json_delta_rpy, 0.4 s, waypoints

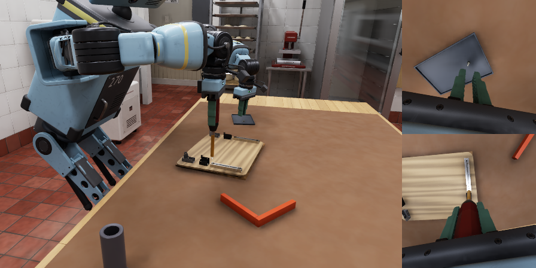R 519 -254 165, 0 0 -100, -2 -100 0, 30. L 562 258 45, -8 4 -100, -50 -87 0, 15. Base. Camera 662 -1072 426, -20 92 -35, 98 22 2

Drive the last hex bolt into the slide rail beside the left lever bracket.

{"right": {"position": {"x": -0.2, "y": 0.1, "z": 0.9}, "grip": 0.00}, "left": {"position": {"x": 0.0, "y": 0.0, "z": -4.0}, "rotation": {"roll": 0.0, "pitch": -0.2, "yaw": -0.1}}, "base": {"forward": 0.0, "left": -0.1, "turn_left": 0.0}}
